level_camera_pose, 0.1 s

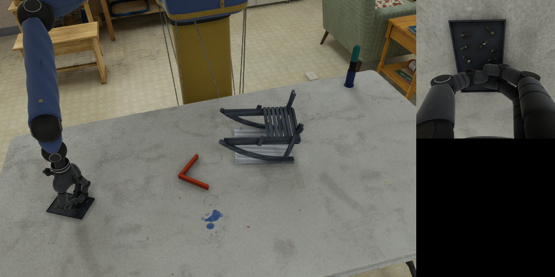R -558 1025 839, -4 100 1, 35 1 94, 0, tips 0 -6 157, 15 4 159, -15 6 159. Base. Camera 1038, -5 66 75, 100 7 0
R360756460496600501535501594000t500500500i500500500m500500500 B500500500

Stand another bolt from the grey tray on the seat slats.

R361756460496600501535501594000t500503498i500498499m500496498
